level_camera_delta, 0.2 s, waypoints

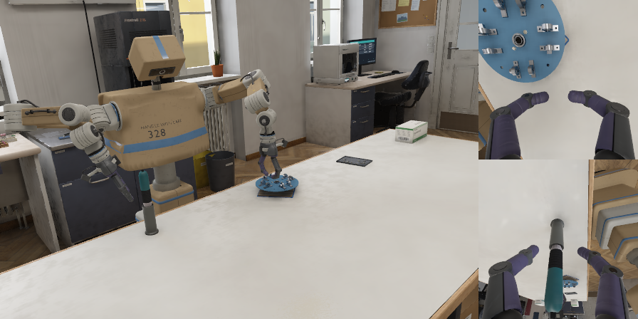R -405 482 1202, 38 91 17, -40 0 92, 64, tips 0 -40 146, 0 40 147. L 84 542 1424, 1 100 1, 52 0 -85, 27, tips 0 22 130, 0 -21 131. Base. Camera 643, -2 31 95, 100 7 0

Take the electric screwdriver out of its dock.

R500500500500500500500t500500500i500500500 L500500500500500500499t500500500i500500500 B500500500
